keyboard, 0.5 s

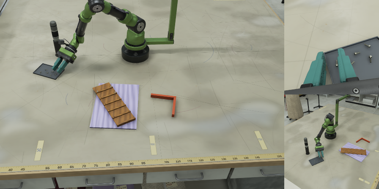R -448 1040 1301, -50 49 -71, -84 -7 54, 26. Camera 1079, 2 68 73, 100 -2 0

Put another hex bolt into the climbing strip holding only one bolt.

> a6 f2 w4 k3 e2 l2 x3
